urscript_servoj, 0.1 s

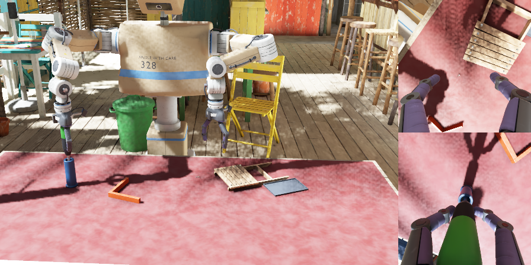R joints 104 26 -126 69 -68 23 104, 470 -325 171, -5 -2 -100, 87 50 -5, 29, tips 0 -23 146, 0 22 146. L joints 100 33 -112 115 -72 0 37, 344 235 152, 0 0 -100, 69 73 0, 92, tips 0 55 146, 0 -54 147. Torso joints 538. Base. Camera 1934 254 828, -93 -5 -37, -5 100 0
servoj([1.8227, 0.4478, -2.2013, 1.2118, -1.1857, 0.4003, 1.8084]) # right
rq_move(197) # right
set_thumb([0.000, -0.023, 0.146]) # right
set_index([0.000, 0.022, 0.146]) # right
servoj([1.7412, 0.5761, -1.9480, 2.0079, -1.2512, -0.0052, 0.6497]) # left
rq_move(69) # left
set_thumb([0.000, 0.055, 0.146]) # left
set_index([0.000, -0.054, 0.147]) # left
set_torso([0.538])
set_base([0.000, 0.000, 0.0000])

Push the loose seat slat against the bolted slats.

servoj([1.7782, 0.4438, -2.1991, 1.1922, -1.1549, 0.3746, 1.8085]) # right
rq_move(227) # right
set_thumb([0.000, 0.004, 0.133]) # right
set_index([0.000, -0.017, 0.125]) # right
servoj([1.7410, 0.5753, -1.9483, 2.0083, -1.2517, -0.0058, 0.6510]) # left
rq_move(68) # left
set_index([0.000, -0.054, 0.146]) # left
